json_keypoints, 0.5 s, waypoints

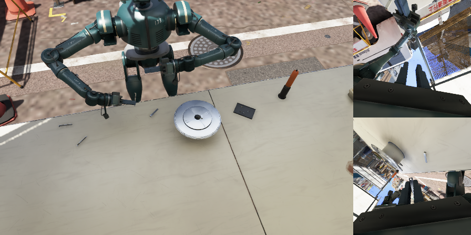R 422 -144 902, -1 90 -43, -57 -36 -74, 8. L 385 -45 1082, 0 -100 0, 80 0 61, 21. Base. Camera 1240 -89 1914, -55 12 -83, 22 98 0
{"right": {"points": [422.8, -252.6, 953.3, 430.2, -139.3, 912.2, 413.9, -149.4, 891.2]}, "left": {"points": [384.8, 75.1, 1082.4, 400.9, -45.0, 1094.8, 368.5, -44.9, 1070.2]}, "base": [0.0, 0.0, 0.000]}

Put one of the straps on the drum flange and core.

{"right": {"points": [414.9, -236.1, 943.7, 425.8, -115.9, 941.6, 403.4, -117.2, 926.1]}, "left": {"points": [384.7, 63.4, 1000.3, 402.0, -56.6, 1010.7, 367.0, -56.5, 990.0]}, "base": [-0.1, 0.0, 0.000]}
